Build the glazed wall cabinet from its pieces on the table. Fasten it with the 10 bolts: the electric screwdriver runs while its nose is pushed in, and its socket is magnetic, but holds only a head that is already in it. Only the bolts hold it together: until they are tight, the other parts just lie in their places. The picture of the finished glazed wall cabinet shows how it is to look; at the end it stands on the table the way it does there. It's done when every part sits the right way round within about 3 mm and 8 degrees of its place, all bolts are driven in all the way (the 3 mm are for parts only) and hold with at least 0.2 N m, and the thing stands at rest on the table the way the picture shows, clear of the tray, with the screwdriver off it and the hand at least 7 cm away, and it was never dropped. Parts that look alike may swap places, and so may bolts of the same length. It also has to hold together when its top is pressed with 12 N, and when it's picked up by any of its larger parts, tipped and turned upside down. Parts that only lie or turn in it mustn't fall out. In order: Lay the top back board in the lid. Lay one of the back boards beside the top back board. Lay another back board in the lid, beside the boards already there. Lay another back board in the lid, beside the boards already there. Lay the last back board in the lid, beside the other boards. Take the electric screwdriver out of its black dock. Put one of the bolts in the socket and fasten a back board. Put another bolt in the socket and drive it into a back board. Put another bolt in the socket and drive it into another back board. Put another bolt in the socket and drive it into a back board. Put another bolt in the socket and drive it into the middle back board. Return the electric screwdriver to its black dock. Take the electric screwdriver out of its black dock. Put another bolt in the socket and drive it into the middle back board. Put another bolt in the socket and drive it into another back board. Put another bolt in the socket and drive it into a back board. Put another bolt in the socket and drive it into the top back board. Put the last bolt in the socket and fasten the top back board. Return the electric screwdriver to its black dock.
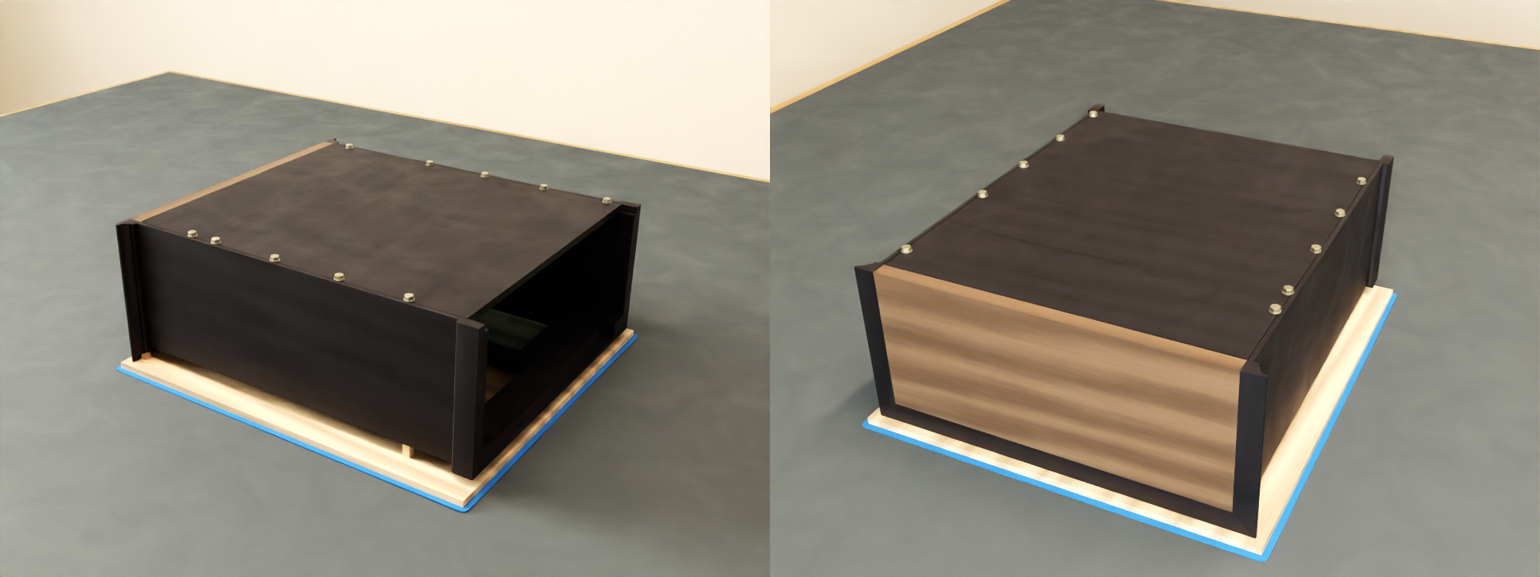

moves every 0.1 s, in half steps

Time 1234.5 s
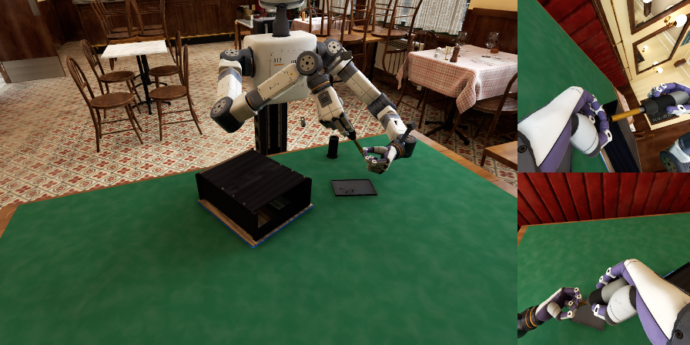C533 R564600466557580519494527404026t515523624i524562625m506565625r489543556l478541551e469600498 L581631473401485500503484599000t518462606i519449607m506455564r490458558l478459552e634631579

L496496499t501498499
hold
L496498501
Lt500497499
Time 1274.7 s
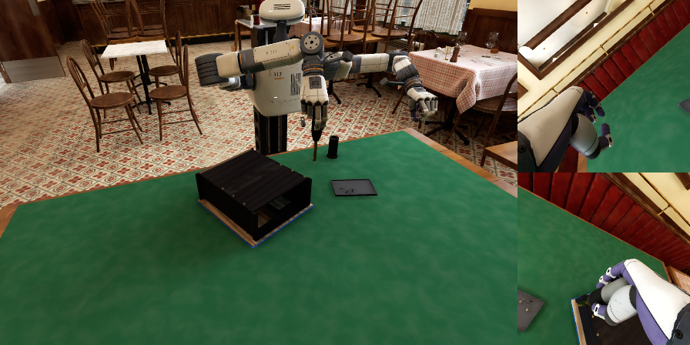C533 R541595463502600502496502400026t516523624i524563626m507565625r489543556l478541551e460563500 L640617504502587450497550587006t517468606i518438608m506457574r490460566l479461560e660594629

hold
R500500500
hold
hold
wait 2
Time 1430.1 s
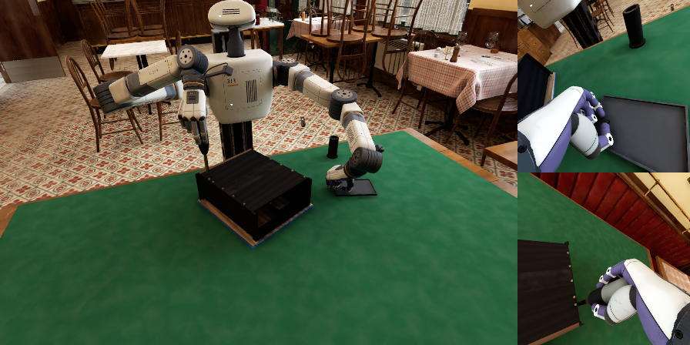C533 R454599455499600505502505400027t516523624i524563625m506565625r490543556l478542551e377579494 L568668476512599511565500424004t517467606i518439608m507457574r491460566l479461560e575606527

L500508500
Rt502524493 L500508500
L500500500
hold
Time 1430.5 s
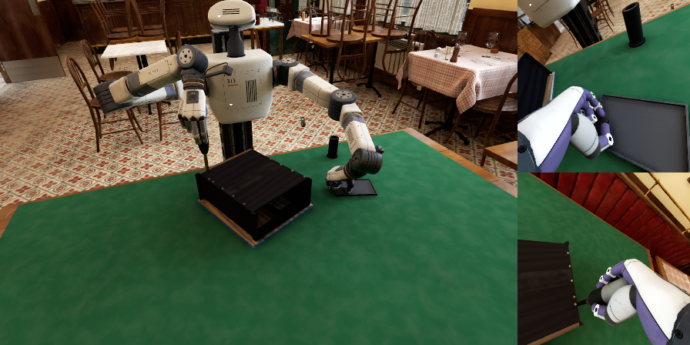C533 R454599455499600505502505400027t516523624i524563625m506565625r490543556l478542551e377579494 L568668476512599511565500424004t517467606i518440608m507457574r491460566l479461560e575607527

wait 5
Li499499500
hold
hold
hold
L499502502t500499500i500501500
L499504502t500495500i501505500
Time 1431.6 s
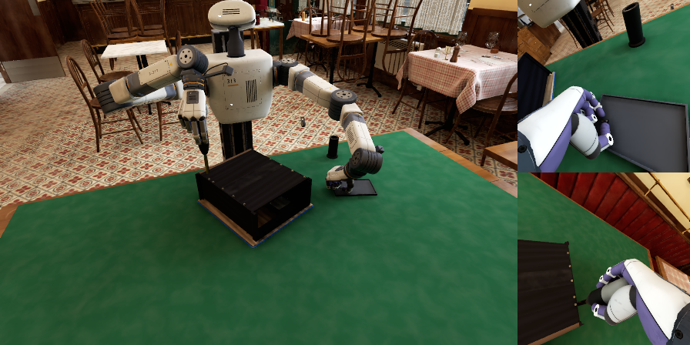C533 R454599455499600505502505400026t516523624i524563625m506565625r490543556l478542551e377579494 L568668476512599511565500424003t518467606i518440608m507457574r491460566l479461560e575607527

hold
Li500505500
Ri498488496 Li500505500
hold
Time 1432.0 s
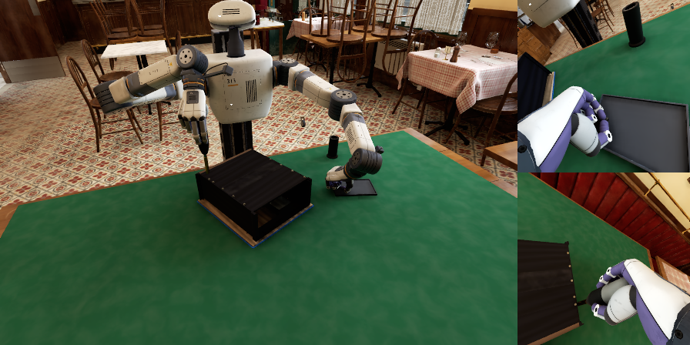C533 R454599455499600505502505400027t516523624i524563625m506565625r490543556l478542551e377579494 L568669476512599511565500424000t518462606i519446608m507457574r491460566l479461560e575607527

Lt500499500i501504500
Lt500497500i500502500
Lt500500501i500500501
Lt500499499i500502499l500500499
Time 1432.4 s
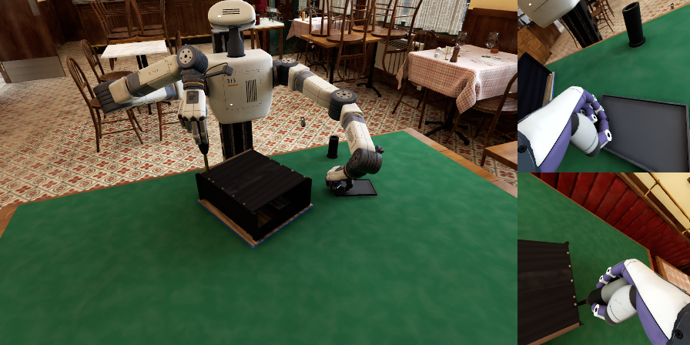C533 R454599455499600505502505400027t516523624i524563625m506565625r490543556l478542551e377579494 L568668476512599511565500424000t518461606i519448608m507457574r491460566l479461560e575607527

Lt501498498i501504497m500500497r500500497l500500497
Ll501500497
Lt501497499i501504498m500500497r500500497
Lt500497499m500500497r500500497l501499497
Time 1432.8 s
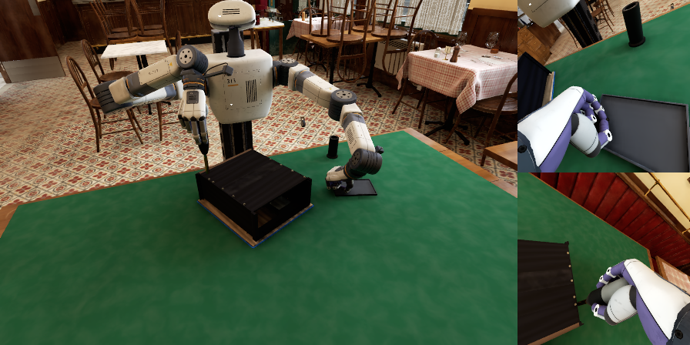C533 R454599455499600505502505400027t516523624i524563625m506565625r490543556l478542551e377579494 L568669476512599511565500424000t518461605i520449607m507456571r491460563l479461557e575607527

Lm500500497
Lm500500497r500500497
Lm500500497l500500498
Lm500500497r499499498
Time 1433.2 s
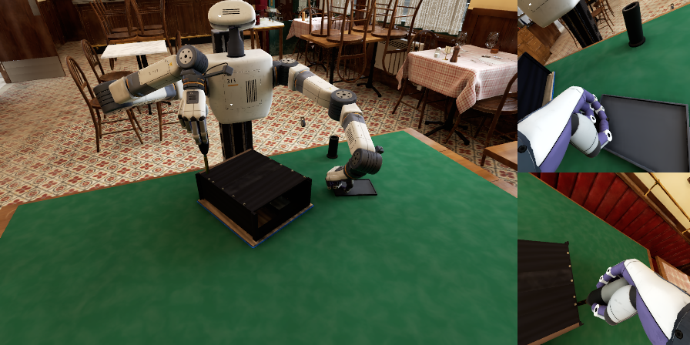C533 R454599455499600505502505400027t516523624i524563625m506565625r490543556l478542551e377579494 L568669476512599511565500424000t518461606i520449607m507456567r491460560l479460554e575607527

Ll500499498
Lm500499498
Lr500499499l500499499
hold
Rt501524493 Lr500499499
Lr500499499
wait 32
Rt502524493
hold
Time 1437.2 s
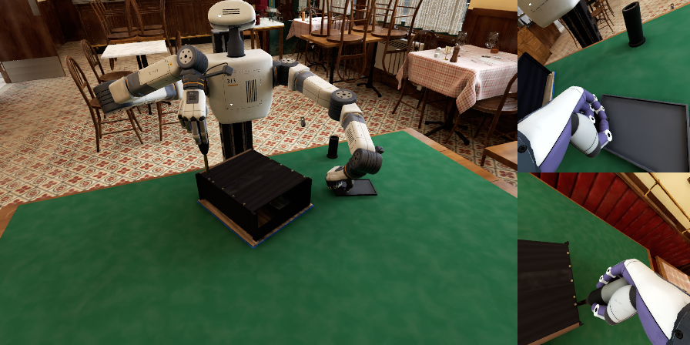C533 R454599455499600505502505400027t516523624i524563625m506565625r490543556l478542551e377579494 L568669476512599511565500424000t518461606i520449607m507455564r490458557l479459552e575607527

L500496500
L500482500499498502500
L500472500499492502500
L502472501500478500500
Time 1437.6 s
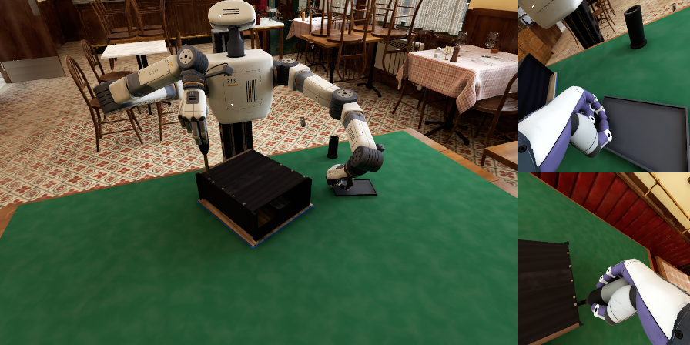C533 R454599455499600505502505400027t516523624i524563625m506565625r490543556l478542551e377579494 L568666476511599511567501425000t518461606i520449608m507455564r490458557l479459552e576606528

L504482501501468498500
L504488499500462500500
L502492499500460500500
L502492499500460500500
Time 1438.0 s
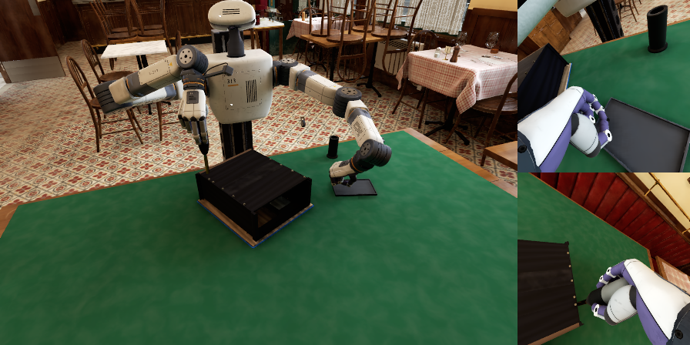C533 R454599455499600505502505400027t516523624i524563625m506565625r490543556l478542551e377579494 L569663476509599514583500444000t518461606i520449608m507455564r490458557l479459552e580605531

L502492499501460498500
L505492497502460499500
L504492499502462499500e525494520
L504492499502462499500
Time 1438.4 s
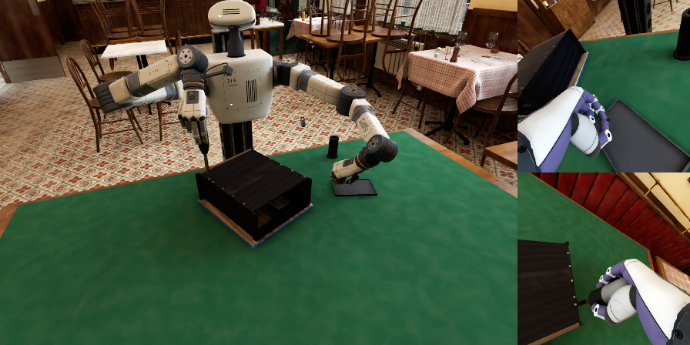C533 R454599455499600505502505400026t516523624i524563625m506565625r490543556l478542551e377579494 L569661475506598517595500468000t518461606i520449608m507455564r490458557l479459552e585606535

L504490499502460499500
L504490499502460499500
L504492499502462499500
L504492499504462499500
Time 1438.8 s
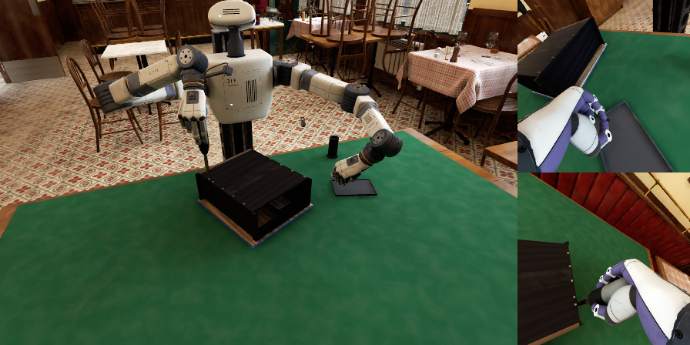C533 R454599455499600505502505400026t516523624i524563625m506565625r490543556l478542551e377579494 L570660475502598520600499495000t518461606i520449608m507455564r490458557l479459552e591605540

R508496502 L505492497504462499500
R524488503501500496500 L502492499504460499500t501497499
R549482504503500490500 L504492499506460500500e525492528
R572482505504502487500 L504490499506462502500
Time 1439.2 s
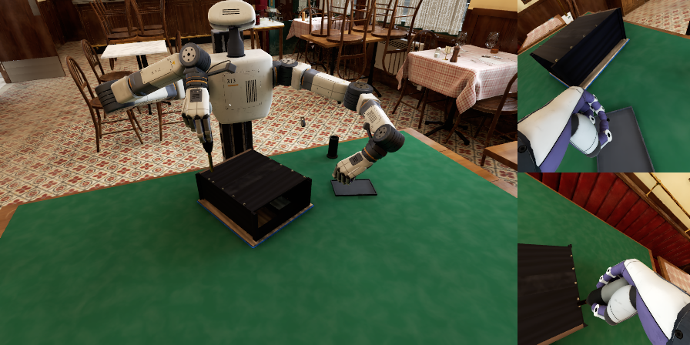C533 R458598455502600506502506400026t516523624i524563625m506565625r490543556l478542551e380579492 L570658475497597524597498522000t518461606i520449608m507455564r490458557l479459552e595605546

R588486506505502485500 L505490497506462502500
R598490507505502483500e567488472 L505490497508462502500
R604494509505502483500 L506492500510462501500
R608496510505502483500t501524493 L506490500510462503500
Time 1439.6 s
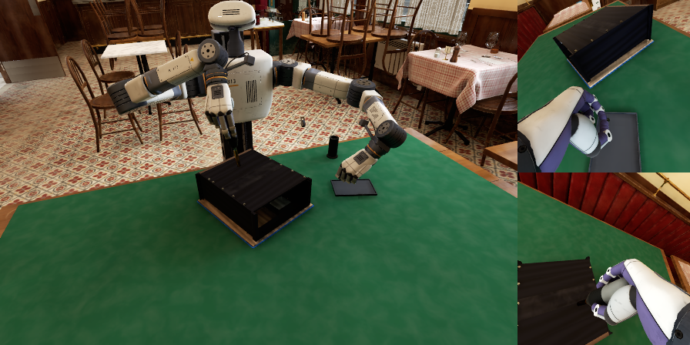C533 R475596457512599509501509400026t516523624i524563625m506565625r490543556l478542551e394577486 L571656475490596527590497544000t518461606i520449608m507455564r490458557l479459552e599604550

R608498508506502481500 L506490500510462503500
R608498508506502481500i498489497 L507488498509464505500
R606500509506502481500e573500487 L507488498511464505500
R603502511504502480500 L506488500510464507500
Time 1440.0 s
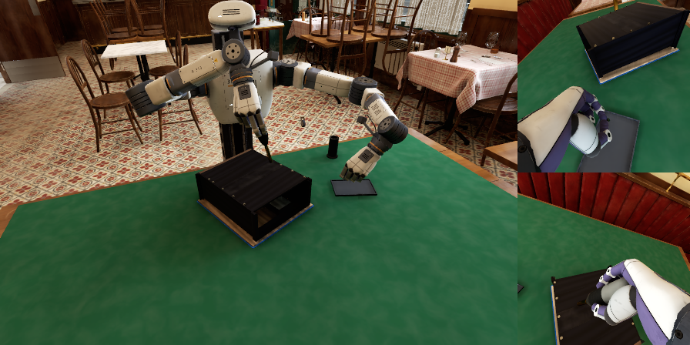C533 R500596459526596514501514401026t515523624i524563625m506565625r490543556l478542551e410577482 L572654474479593530574495567000t518461606i520449608m507455564r490458557l479459552e602603555

R604504509504502480500t502524493 L506488500512464508500
R606504509504502480500 L506490500512464510500
R608504508506502481500 L507490498514464510500
R609504506506502481500e579506503 L508490500513464512500
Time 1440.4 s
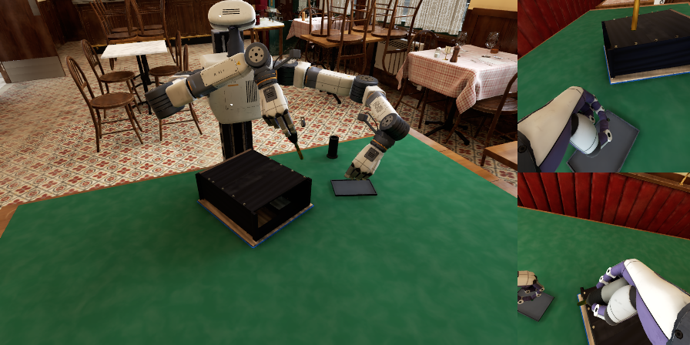C533 R519597460537592516501516401026t515523624i524563626m506565625r490543556l478542551e425579481 L573652474467589531557493582000t518461606i520449608m507455564r490458557l479459552e604603559

R606502507504502480500 L508490500512466514500
R604500509503502482500 L508490500512468514500
R600500509503502482500 L506488500514468517500
R589500508503502482500 L509486499513468521500
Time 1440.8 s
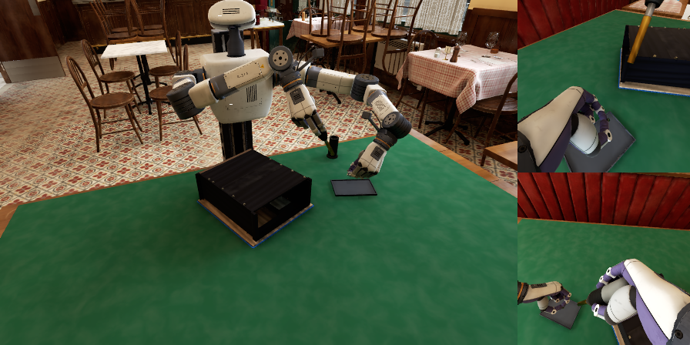C533 R544597462549585519503520402026t515523624i524563626m506565625r490543556l478542551e441581483 L574649474449581529535489593000t518461606i520449608m507455564r490458557l479459552e606603563

R575504508502502486500e552506514 L508488500512470522500e509498519
R554512508501502490500 L508488500511472524500
R532516506 L508490500511472524500
R511512504501500498500 L508492500511474526500
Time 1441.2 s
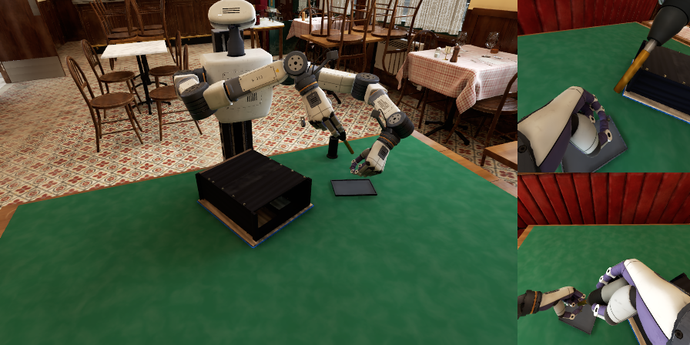C533 R556600464555581520503522402026t515523624i524563626m506565625r490543556l478542551e449583486 L575646474432569523518485597000t518461606i520449608m507455564r490458557l479459552e607603567

L508490500510476528500
L508488500509478532500
L508490500508480534500
R500496500 L508490500507482533500
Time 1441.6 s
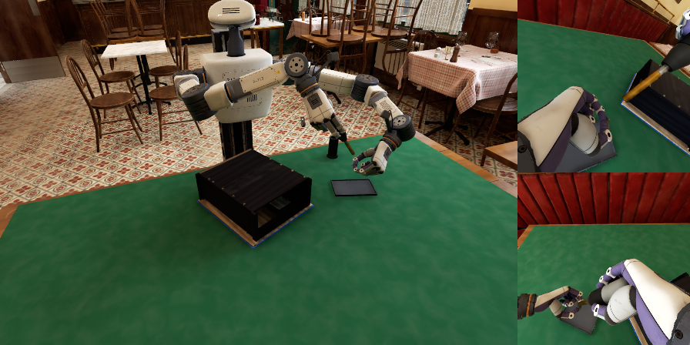C533 R556600464555581520504522402026t515523624i524563626m506565625r490543556l478542551e450583486 L576644473416552515506481598000t518461606i520449608m507455564r490458557l479459552e608606570

L508490500506484535500
L508490502506486535500e498534512
Ri498488496 L506492502505488537500
L506492500503490539500e492544506
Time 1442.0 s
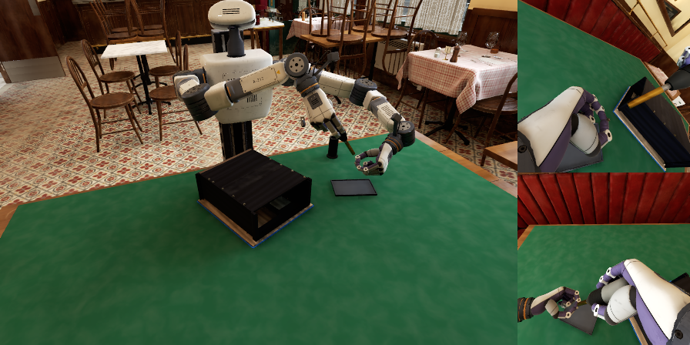C533 R556600464555581520504522402026t515523624i524563626m506565625r490543556l478542551e450583486 L577641473405529508501478597000t518461606i520449608m507455564r490458557l479459552e608612573

L504492499503492539500e489546503
L504494499503494539500
L502492499503496539500e482546497
L498488499503498539500
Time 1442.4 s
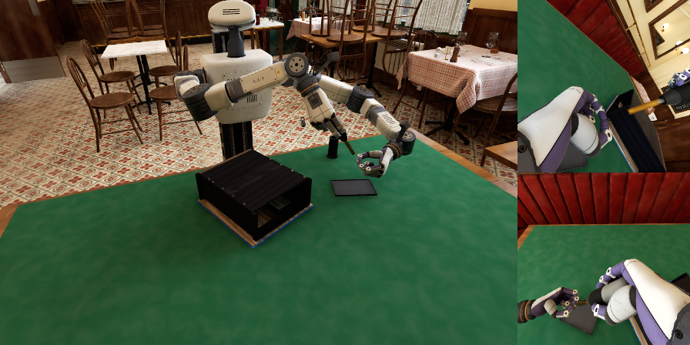C533 R556600464555581520504522402026t515523624i523563625m506565625r490543556l478542551e450583486 L578638473400503504503476597000t518461606i520449608m507455564r490458557l479459552e605621573

L494482500503498532500e482542499
L485474495500500519500
L480474496e495518503
L486482498
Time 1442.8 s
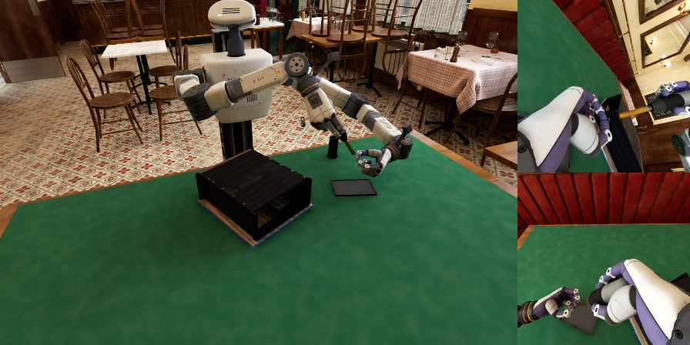C533 R556600464555581520503522402026t515523624i523563625m506565625r490543556l478542551e450583486 L575633472401487503506476597000t518461606i520449608m507455564r490458557l479459552e603626573

hold
hold
hold
hold
hold
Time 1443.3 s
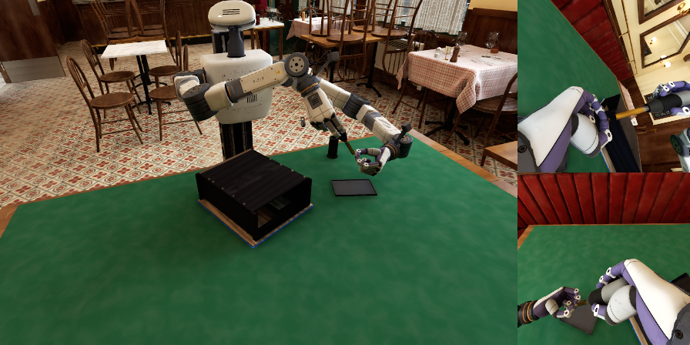C533 R556600464555581520504522402026t515523624i523563625m506565625r490543556l478542551e450583486 L575633472401488503506476597000t518461606i520449608m507455564r490458557l479459552e603627573

hold
hold
Lt500497499
hold
hold
hold
hold
hold
hold
Rt503524493
hold
hold
hold
hold
hold
hold
Rt502524493
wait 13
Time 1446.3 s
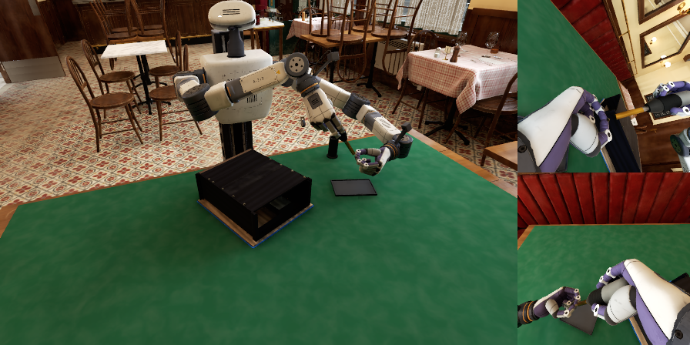C533 R556600464555581520504522402026t516523624i523563625m506565625r490543556l478542551e450583486 L575633472401488503506476597000t518461606i520449608m507455564r490458557l479459552e603627573

R498498499504506501500 L498498499498496499500
R498498501510514503500e509486505 L497494497494492500500
R499498502513520504500e514476508 L497494497492490500500e496516513
R499498502515522505500e514468510 L496494499492490500500
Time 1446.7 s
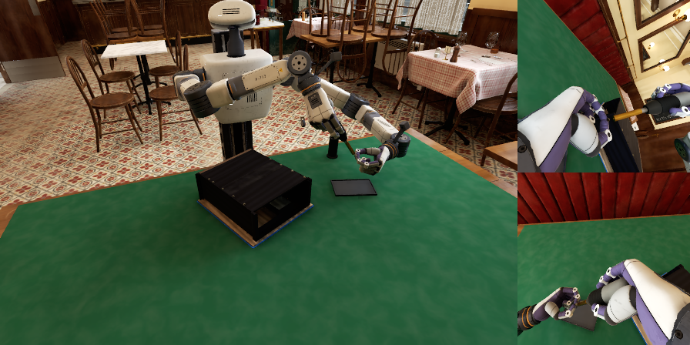C533 R556600464556581520495527404026t516523624i523563625m506565625r490543556l478542551e452581487 L575632471401488500502479598000t518461606i520449608m507455564r490458557l479459552e603628575

R498498499515522505500e515464513 L494496498492490500500e493524515
R498498499513522504500e515462513 L495494496489490501500
R498498499509518505500 L495496496491492501500
R498498499505510504500 L496494499e494512506
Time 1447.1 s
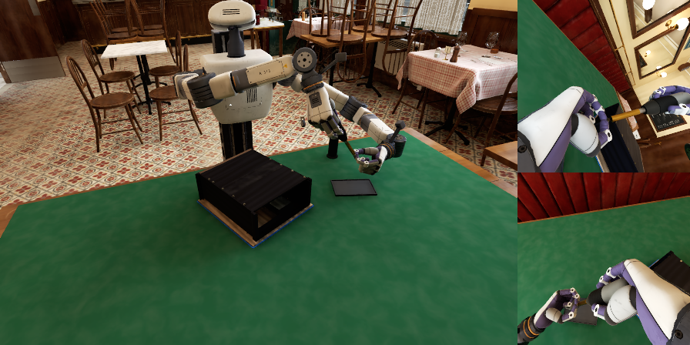C533 R556600464556581519480535409026t516523624i523563625m506565625r490543556l478542551e454575489 L574631470401487494495486599000t518461606i520449608m507455564r490458557l479459552e602632578

L498494499500498500500
L496496499e494512500
L496496499
Rm499488496 L496498499e492512498
